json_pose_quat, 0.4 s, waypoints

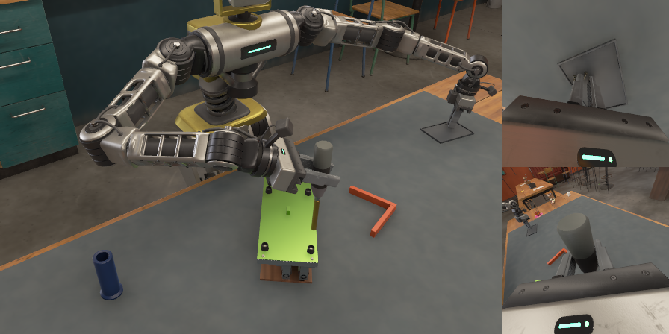R 550 -176 278, 46 82 -34, 87 -49 -1, 33. L 370 638 19, -8 -7 -99, 65 -76 0, 10. Base. Camera 998 -710 785, -64 50 -59, 61 79 1
{"right": {"position": [0.550, -0.176, 0.278], "rotation": [0.292, -0.707, -0.412, -0.495], "gripper": 0.033}, "left": {"position": [0.370, 0.638, 0.019], "rotation": [0.020, 0.937, 0.346, -0.049], "gripper": 0.010}, "base": [0.000, 0.000, 0.000]}

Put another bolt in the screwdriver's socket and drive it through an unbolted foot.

{"right": {"position": [0.550, -0.176, 0.279], "gripper": 0.023}, "left": {"position": [0.369, 0.638, 0.015], "rotation": [0.019, 0.937, 0.347, -0.048]}, "base": [0.000, 0.000, -0.001]}
